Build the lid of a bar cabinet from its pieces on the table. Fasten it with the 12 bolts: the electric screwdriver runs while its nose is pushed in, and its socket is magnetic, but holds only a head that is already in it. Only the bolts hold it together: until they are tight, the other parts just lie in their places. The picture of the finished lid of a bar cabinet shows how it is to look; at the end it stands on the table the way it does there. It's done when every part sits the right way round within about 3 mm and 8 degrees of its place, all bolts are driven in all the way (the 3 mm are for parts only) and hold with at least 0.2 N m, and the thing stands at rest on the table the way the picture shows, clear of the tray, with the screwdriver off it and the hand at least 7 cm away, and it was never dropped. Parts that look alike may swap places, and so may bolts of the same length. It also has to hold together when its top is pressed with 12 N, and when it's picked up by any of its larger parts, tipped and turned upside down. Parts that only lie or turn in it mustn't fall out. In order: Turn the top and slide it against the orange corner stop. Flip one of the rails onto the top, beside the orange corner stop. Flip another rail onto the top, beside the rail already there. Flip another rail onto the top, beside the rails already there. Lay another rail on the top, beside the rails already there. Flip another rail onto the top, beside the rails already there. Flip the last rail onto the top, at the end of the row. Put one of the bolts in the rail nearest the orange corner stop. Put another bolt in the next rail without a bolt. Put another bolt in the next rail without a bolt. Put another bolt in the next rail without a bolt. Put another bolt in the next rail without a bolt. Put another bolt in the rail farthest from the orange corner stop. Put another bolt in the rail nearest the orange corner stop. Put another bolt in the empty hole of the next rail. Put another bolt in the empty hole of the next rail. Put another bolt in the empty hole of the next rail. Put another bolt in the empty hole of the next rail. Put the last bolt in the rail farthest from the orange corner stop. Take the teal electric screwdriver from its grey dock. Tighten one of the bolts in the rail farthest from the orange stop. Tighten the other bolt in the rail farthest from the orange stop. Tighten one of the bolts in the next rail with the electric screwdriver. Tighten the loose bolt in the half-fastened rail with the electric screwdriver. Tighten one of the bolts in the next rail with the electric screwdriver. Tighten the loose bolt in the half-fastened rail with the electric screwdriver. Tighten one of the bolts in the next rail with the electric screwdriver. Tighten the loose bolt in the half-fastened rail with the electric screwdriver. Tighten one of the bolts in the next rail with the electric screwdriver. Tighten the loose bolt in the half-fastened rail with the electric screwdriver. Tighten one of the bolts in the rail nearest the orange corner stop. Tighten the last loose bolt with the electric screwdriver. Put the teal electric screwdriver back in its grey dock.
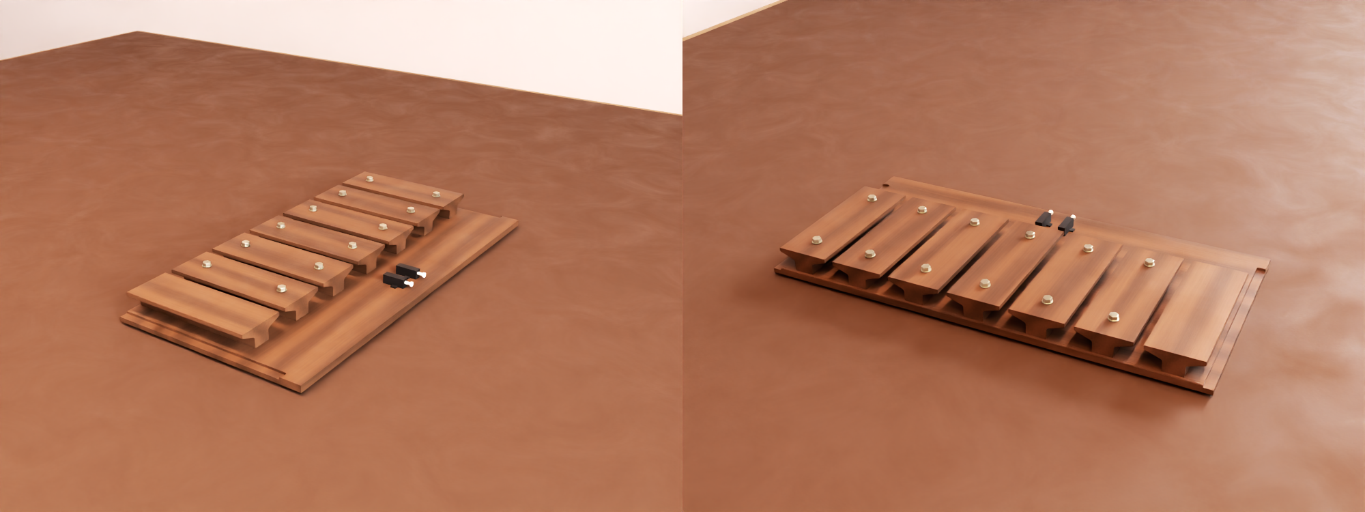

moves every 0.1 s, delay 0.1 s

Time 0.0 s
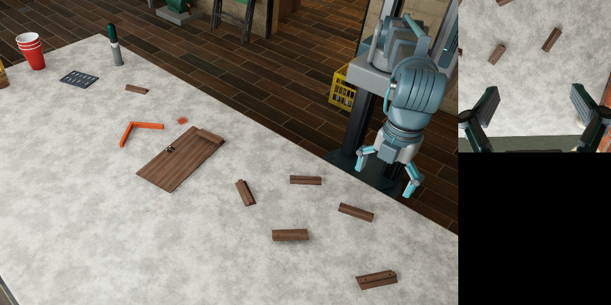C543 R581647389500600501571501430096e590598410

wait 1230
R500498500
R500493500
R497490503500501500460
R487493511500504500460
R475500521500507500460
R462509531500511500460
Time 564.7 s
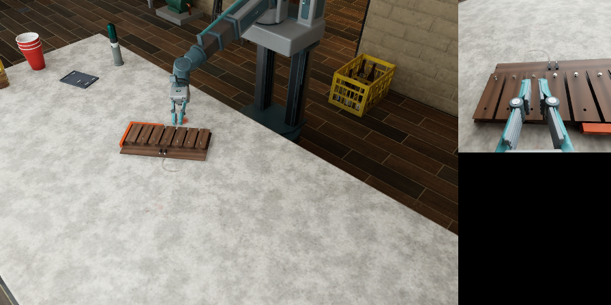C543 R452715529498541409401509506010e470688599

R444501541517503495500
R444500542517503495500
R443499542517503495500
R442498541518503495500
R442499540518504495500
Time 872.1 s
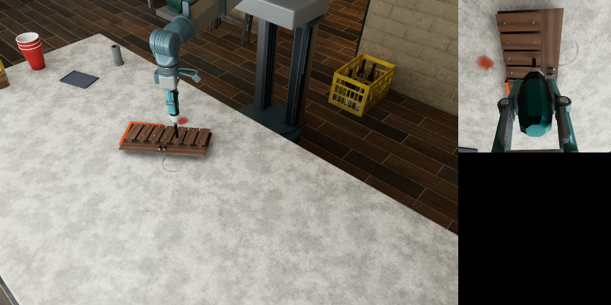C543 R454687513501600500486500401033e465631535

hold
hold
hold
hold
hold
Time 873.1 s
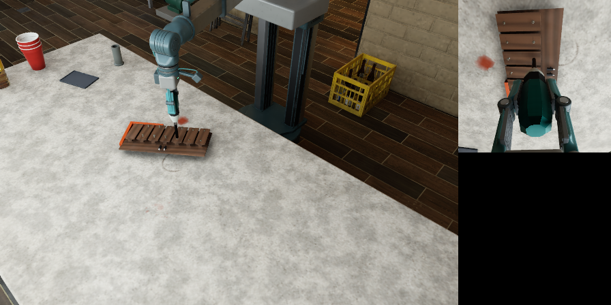C543 R454687513501600500486500401033e465631535

hold
hold
hold
hold
hold
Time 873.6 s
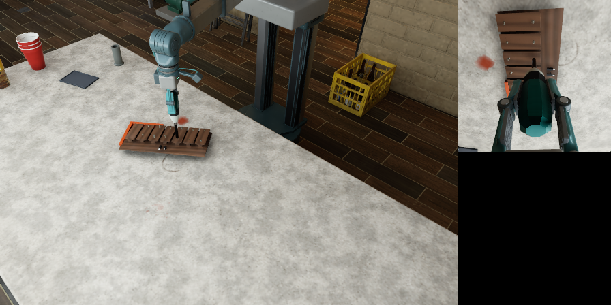C543 R454687513501600500486500401033e465631535

hold
hold
hold
hold
hold
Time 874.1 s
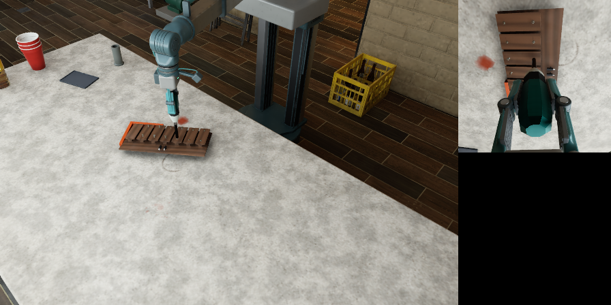C543 R454687513501600500486500401033e465631535

hold
hold
hold
hold
hold
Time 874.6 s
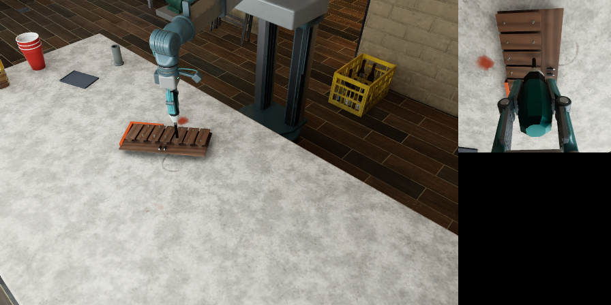C543 R454687513501600500486500401033e465631535

hold
hold
hold
hold
hold
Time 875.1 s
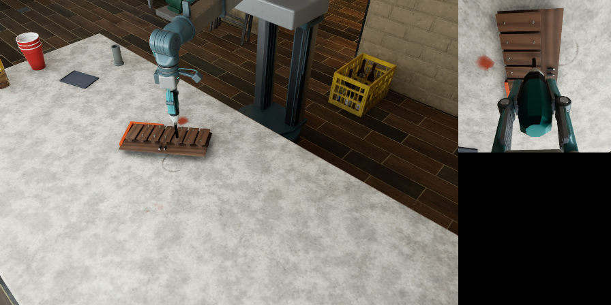C543 R454687513501600500486500401033e465631535

hold
hold
hold
hold
hold
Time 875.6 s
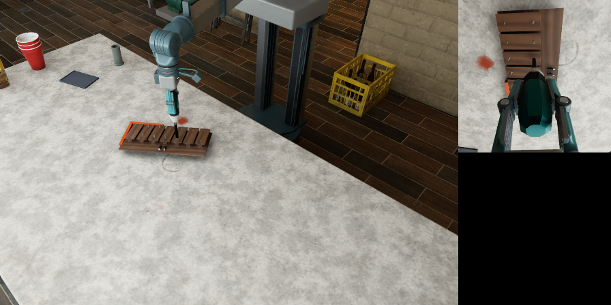C543 R454687513501600500486500401033e465631535

hold
hold
hold
hold
hold
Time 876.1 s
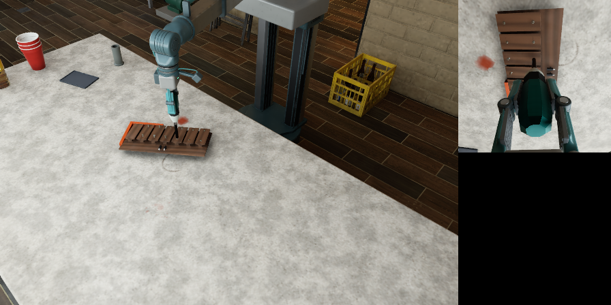C543 R454687513501600500486500401033e465631535

hold
hold
hold
hold
hold
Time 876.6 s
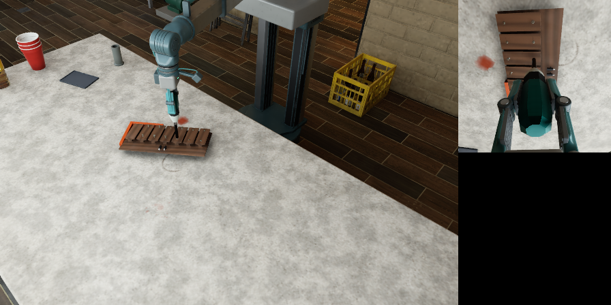C543 R454687513501600500486500401033e465631535

hold
hold
hold
hold
hold
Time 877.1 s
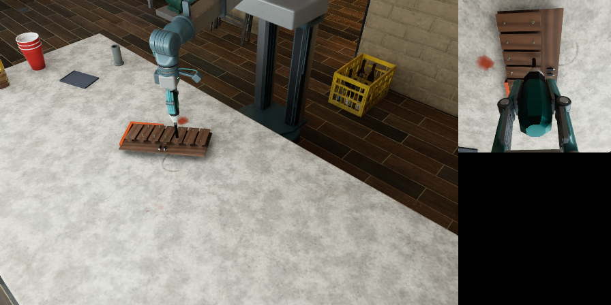C543 R454687513501600500486500401033e465631535

hold
hold
hold
hold
hold
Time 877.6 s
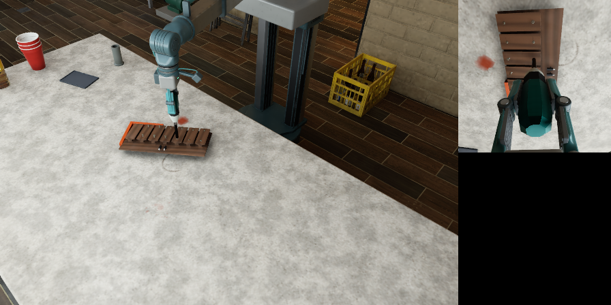C543 R454687513501600500486500401033e465631535

hold
hold
hold
hold
hold
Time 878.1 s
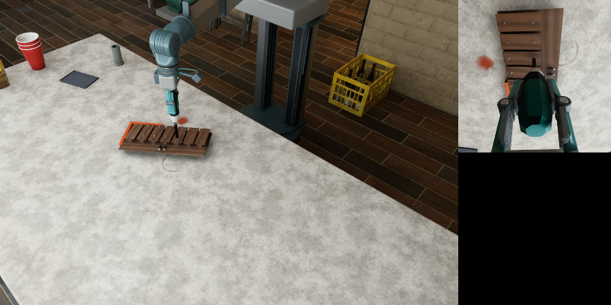C543 R454687513501600500486500401033e465631535

hold
hold
hold
hold
hold
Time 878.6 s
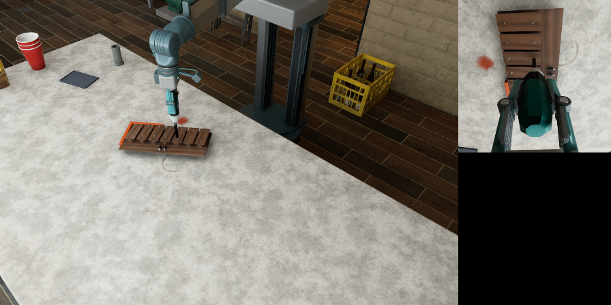C543 R454687513501600500486500401033e465631535

hold
hold
hold
hold
hold
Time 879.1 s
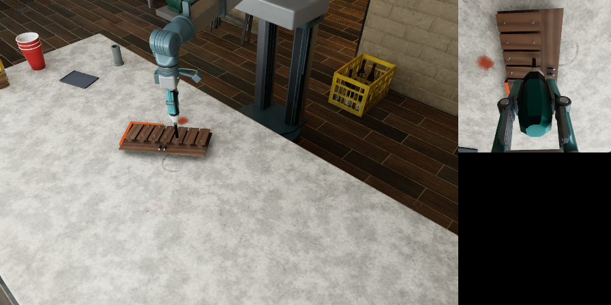C543 R454687513501600500486500401033e465631535

hold
hold
hold
hold
hold
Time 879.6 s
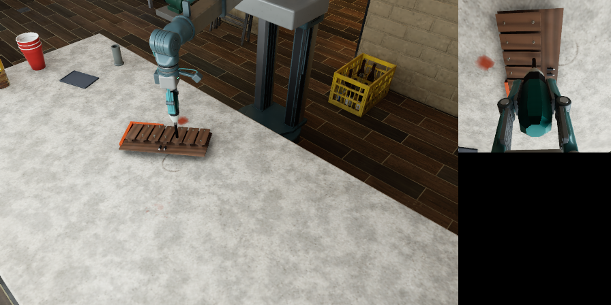C543 R454687513501600500486500401033e465631535

hold
hold
hold
hold
hold
